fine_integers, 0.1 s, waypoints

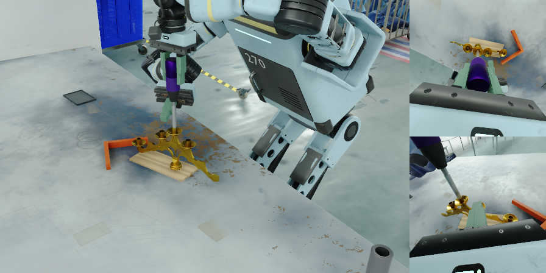R 488 23 896, 71 62 -34, 66 -76 0, 0. L 493 90 1034, 1 1 -100, 35 -94 0, 36. Base. Camera 1000 1012 1442, -48 -73 -48, -84 54 1
48786,2310,89629,-21426,-7990,-15020,0,49348,8975,103405,-30872,-5535,-154,3579,0,0,0

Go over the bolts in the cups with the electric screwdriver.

48760,2293,89615,-21432,-7999,-15005,18,49399,8982,103404,-30926,-5618,-216,31,-5,-31,0
